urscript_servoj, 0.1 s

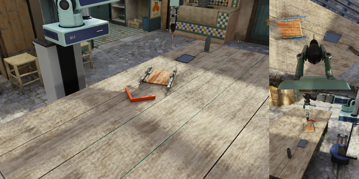R joints -43 101 92 92 0 -101 20, 515 427 306, 0 0 -100, -39 92 0, 37. Torso joints 680. Base. Camera 1292 -750 610, -60 63 -50, 73 68 0
servoj([-0.7444, 1.7641, 0.092, 0.092, -0.0057, -1.7658, 0.3477])
rq_move(156)
set_torso([0.680])
set_base([0.000, 0.000, 0.0000])

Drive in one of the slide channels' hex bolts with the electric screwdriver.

servoj([-0.6649, 1.7807, 0.069, 0.069, -0.0060, -1.7824, 0.2595])
rq_move(255)
